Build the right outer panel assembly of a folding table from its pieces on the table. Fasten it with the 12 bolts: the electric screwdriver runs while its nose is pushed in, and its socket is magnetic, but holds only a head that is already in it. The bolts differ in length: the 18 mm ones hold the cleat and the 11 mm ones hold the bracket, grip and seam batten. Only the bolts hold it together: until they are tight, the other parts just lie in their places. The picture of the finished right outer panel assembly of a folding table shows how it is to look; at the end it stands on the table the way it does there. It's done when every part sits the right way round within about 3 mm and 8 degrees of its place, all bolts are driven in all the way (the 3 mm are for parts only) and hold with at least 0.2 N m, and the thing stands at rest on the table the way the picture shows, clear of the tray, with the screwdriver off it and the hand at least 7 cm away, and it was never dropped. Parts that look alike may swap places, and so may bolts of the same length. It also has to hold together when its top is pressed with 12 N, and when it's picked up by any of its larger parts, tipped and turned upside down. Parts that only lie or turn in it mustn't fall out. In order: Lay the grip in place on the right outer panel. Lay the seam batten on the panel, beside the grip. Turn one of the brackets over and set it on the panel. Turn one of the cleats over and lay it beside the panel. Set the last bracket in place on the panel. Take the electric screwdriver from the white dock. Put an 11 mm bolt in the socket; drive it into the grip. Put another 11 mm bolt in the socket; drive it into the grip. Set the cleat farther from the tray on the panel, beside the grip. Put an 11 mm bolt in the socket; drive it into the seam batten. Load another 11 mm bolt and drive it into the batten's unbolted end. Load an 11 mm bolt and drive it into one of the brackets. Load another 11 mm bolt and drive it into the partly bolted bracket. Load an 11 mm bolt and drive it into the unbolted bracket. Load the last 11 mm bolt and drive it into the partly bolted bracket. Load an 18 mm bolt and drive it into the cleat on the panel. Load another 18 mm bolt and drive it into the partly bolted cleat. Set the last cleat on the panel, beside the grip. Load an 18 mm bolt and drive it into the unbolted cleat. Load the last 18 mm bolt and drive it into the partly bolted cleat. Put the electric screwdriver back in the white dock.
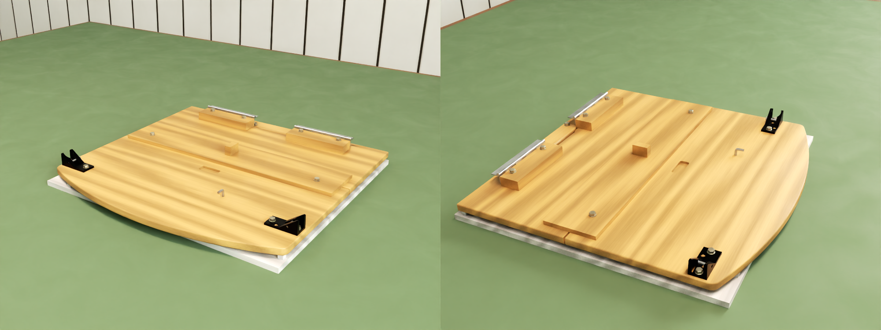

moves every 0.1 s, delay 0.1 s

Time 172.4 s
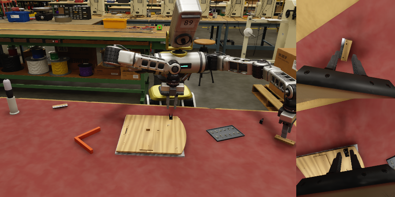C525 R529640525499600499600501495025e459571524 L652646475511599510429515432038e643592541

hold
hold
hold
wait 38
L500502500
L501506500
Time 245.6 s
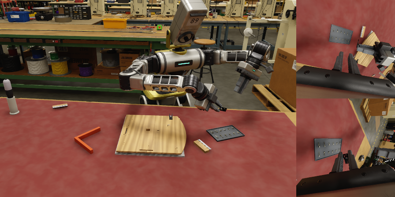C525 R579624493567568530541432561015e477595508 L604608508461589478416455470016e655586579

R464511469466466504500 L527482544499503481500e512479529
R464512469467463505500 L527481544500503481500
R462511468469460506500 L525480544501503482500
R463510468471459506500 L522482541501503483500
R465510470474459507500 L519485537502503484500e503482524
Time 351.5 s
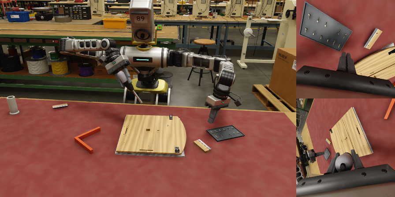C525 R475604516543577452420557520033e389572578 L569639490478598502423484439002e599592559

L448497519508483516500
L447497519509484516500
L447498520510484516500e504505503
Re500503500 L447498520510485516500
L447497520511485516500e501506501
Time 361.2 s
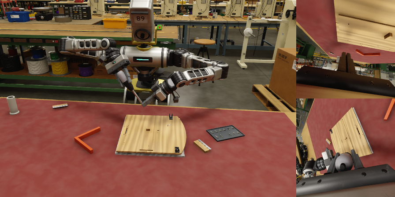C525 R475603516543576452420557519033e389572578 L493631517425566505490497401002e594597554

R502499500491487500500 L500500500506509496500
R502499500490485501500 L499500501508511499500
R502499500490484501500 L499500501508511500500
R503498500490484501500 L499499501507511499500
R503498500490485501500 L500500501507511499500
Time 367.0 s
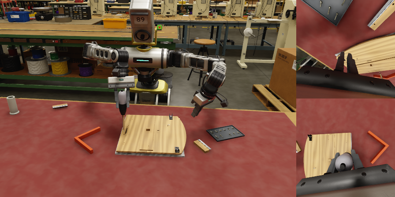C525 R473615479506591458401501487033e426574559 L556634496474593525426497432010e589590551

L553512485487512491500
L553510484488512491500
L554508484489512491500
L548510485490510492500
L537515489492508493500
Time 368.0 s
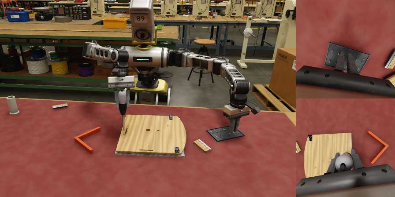C525 R473615479506591458401501487033e426573559 L597648484500600500409500460010e596594557

hold
hold
hold
hold
hold
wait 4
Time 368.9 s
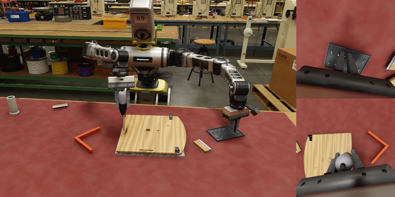C525 R473615479506591458401501487033e426573559 L597649484500600500408500460010e596594557

hold
hold
hold
hold
hold
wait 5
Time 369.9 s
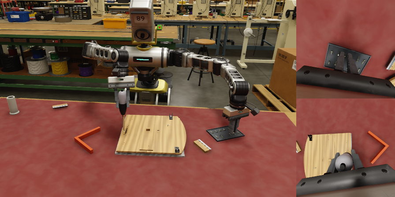C525 R473615479506591458401501487033e426573559 L597649484500600500408500460010e596594557

hold
hold
hold
hold
hold
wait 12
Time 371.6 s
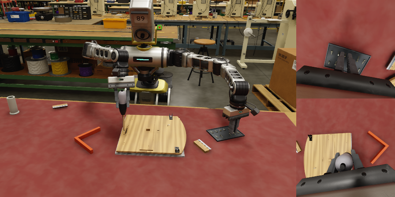C525 R473615479506591458401501487033e426573559 L597649484500600500408500460010e596594557

hold
hold
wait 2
R500501500
R500504500500500501500
R500507500
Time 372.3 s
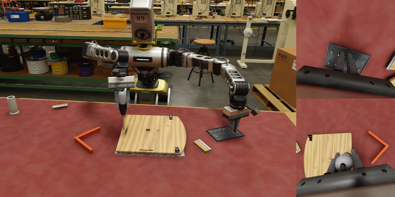C525 R473616479506591458401500487033e426573559 L597649485500600500408500460010e596594557

R500507500
R500505500
R500502500
R500501500
R500501500
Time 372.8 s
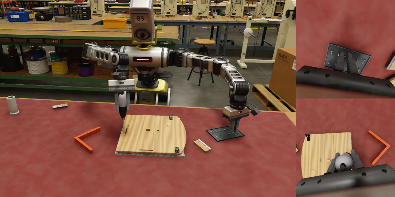C525 R473619478505591458401500487033e426575558 L597649484500600500408500460010e596594557

R500501500
R500501500
R501501500
R501501500
hold
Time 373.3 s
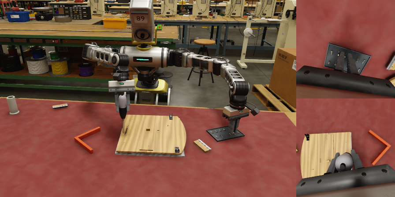C525 R473620478505591458401500487033e426575558 L597649484500600500408500460010e596594557

hold
R500499500
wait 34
R500502500
R500506500
R500507500
R500508499 L500501500
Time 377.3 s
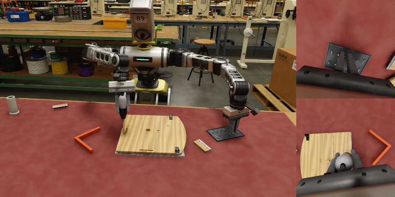C525 R473620478505591458401500487033e426576558 L597649485500600500408500460010e596594557

hold
R500507499
hold
R499507499
R499507499
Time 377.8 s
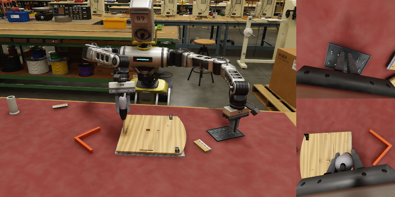C525 R473621478505591458401500487033e426576558 L597649485500600500408500460010e596594557

hold
hold
hold
hold
R500508499e498508498
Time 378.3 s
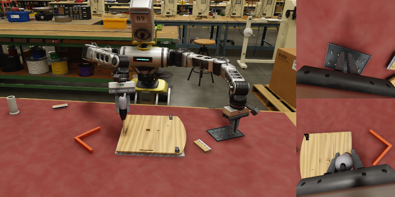C525 R473621478506591458401500487033e425576558 L597649485500600500409500460010e596594557

hold
hold
hold
hold
hold
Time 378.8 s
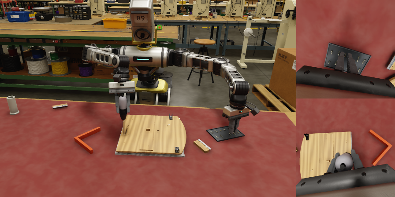C525 R473621479505591458401500487033e425577558 L597649485500600500408500460010e596594557

hold
hold
hold
hold
hold
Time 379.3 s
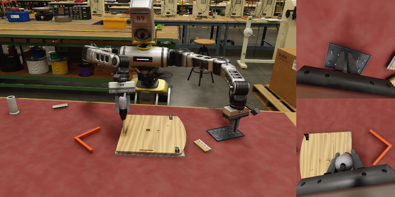C525 R473621479505591458401500487033e425577558 L597649485500600500408500460010e596594557

hold
hold
hold
hold
hold
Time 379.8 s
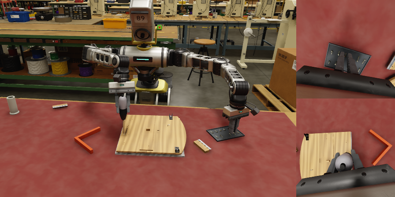C525 R473621478505591458401500487033e425577558 L597649485500600500408500460010e596594557

hold
hold
hold
hold
hold
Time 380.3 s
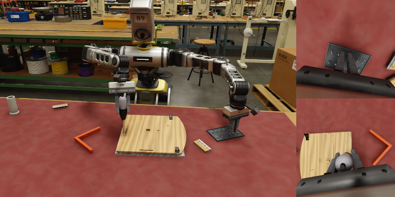C525 R473621479505591458401500487033e425577558 L597649485500600500408500460010e596594557

hold
L500501499
R500509499 L499503499
L499506499
L499510499
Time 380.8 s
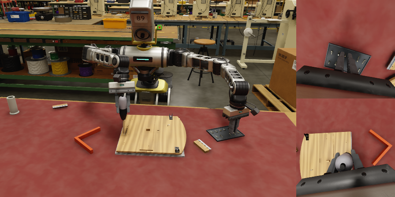C525 R473621479505591458401500487033e425577558 L597650485500600500409500460010e596594557

L499512499
L499511499
L500507499
L500504500500499500500
L500502500
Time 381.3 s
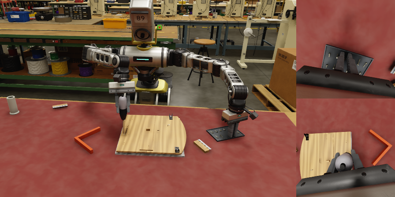C525 R473621479505591458401500487033e425577558 L596654484500600500408500460010e596596556

hold
L500501499500500500497
hold
hold
L500501500501500500497
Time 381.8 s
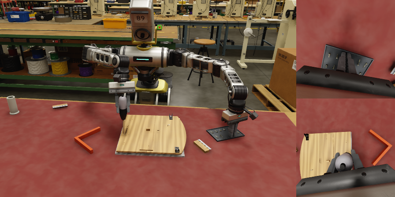C525 R473621479505591458401500487033e425577558 L596655484500600499409500459004e596596557

hold
hold
hold
hold
L500501499500500500509
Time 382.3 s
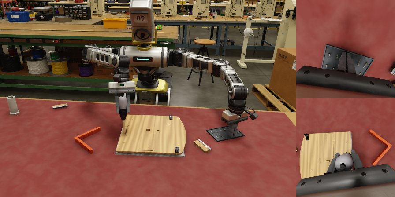C525 R473621479505591458401500487033e425577558 L596655485500600500409500459002e596596556

hold
hold
hold
hold
hold
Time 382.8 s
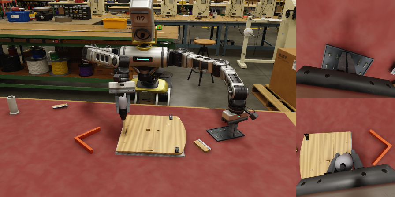C525 R473621479505591458401500487033e425577558 L596655485500600500409500459002e596596556

hold
hold
hold
hold
hold
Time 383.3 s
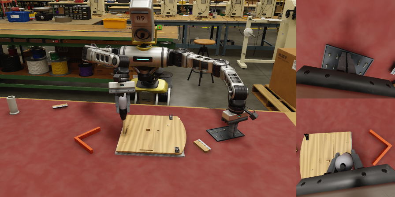C525 R473621479505591458401500487033e425577558 L596655485500600500409500459002e596596556

hold
hold
hold
hold
hold
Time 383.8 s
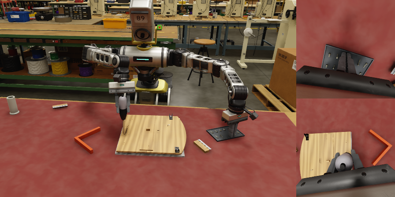C525 R473621479505591458401500487033e425577558 L596655485500600500409500459002e596596556

R500510499
hold
hold
hold
hold
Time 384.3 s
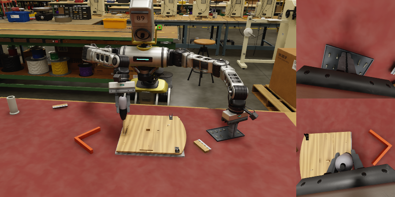C525 R473621479505591458401500487033e425577558 L596655485500600500409500459002e596596556

R500509499
hold
hold
R500509499
hold
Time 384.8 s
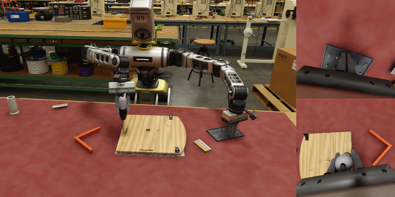C525 R473621479505591458401499487033e425577558 L596655485500600500409500459002e596596556

hold
R500509499
hold
R500509499
hold
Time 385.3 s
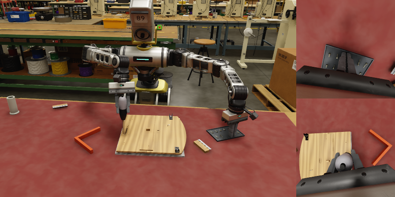C525 R473621479505591458401500487033e425577558 L596655485500600500409500459002e596596556

R500509499
hold
R500509499
hold
R500509499
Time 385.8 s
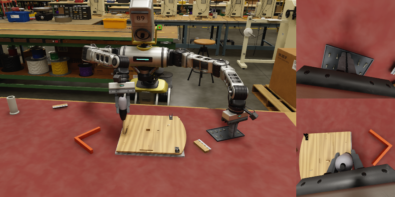C525 R473622479505591458401500487033e425578558 L596655485500600500409500459002e596596556

hold
R500509499
hold
R500509499
hold
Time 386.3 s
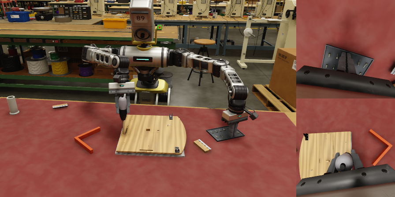C525 R473622479505591458401500487033e425578558 L596655485500600500409500459002e596596556

R500509499
hold
R500510499
hold
R500509499
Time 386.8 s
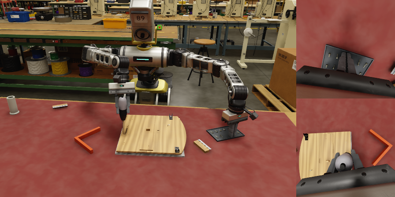C525 R473622479505591458401500487033e425578558 L596655485500600500409500459002e596596556

hold
hold
hold
hold
R500509499
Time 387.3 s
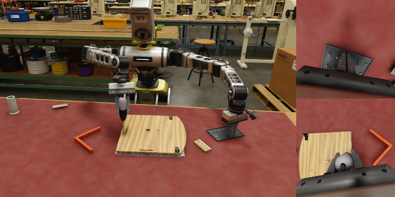C525 R473622479505591458401500487033e425578558 L596655485500600500409500459002e596596556

hold
hold
hold
hold
hold
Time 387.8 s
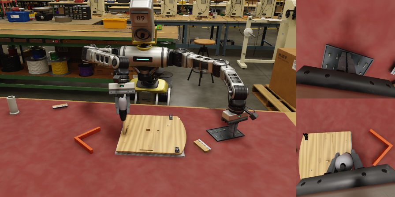C525 R473622479505591458401500487033e425578558 L596655485500600500409500459002e596596556

hold
hold
Re498519496
hold
hold
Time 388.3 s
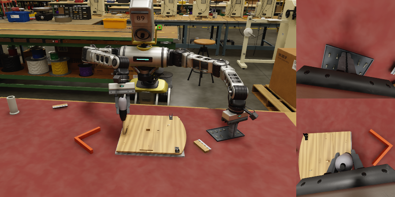C525 R473622479505591458401499487033e425580557 L596655485500600500409500459002e596596556

hold
R501507499500499500500 L500501499500500500490
R501503499500496500500 L500500499
R501498499500494500500 L500497499
R501498499 L500493500
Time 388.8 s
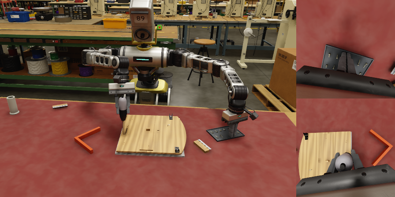C525 R473622479506591458401500484033e424582557 L596655484500600500409500459002e596596556

R500499500 L500490500
R500497500 L500488500
R500494500 L500487500
R500492500 L500489500
R500492500 L500493500
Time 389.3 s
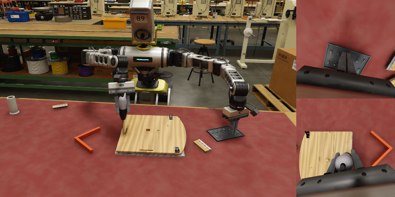C525 R473621478508591459402500481033e424581557 L596649484500600500409500459002e596594557

R500497500 L499497500
hold
hold
hold
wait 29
R501497500 L500498500
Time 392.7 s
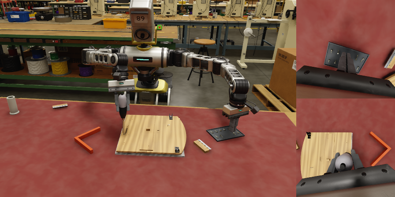C525 R473619478508591458402500481033e424581557 L596647484500600500409500459002e596593556

R501494500 L500495500
R501485501 L498487501500499501500
R500477504499501498500 L492481503500498502500
R500473513499504494500 L479481507501494506500
R500476524499508489500 L467486510502490509500
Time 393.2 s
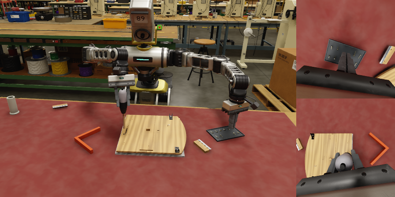C525 R473612479509590458402502483033e425578558 L593641485498600500410498457002e596591557

R502483537500512482500 L459493513503487511500
R504490548500514477500 L455497515503486513500
R504492553501515475500 L451499518504485514500
R504493552503515475500 L448498519505484515500
R504494545504513478500 L447498518506484516500
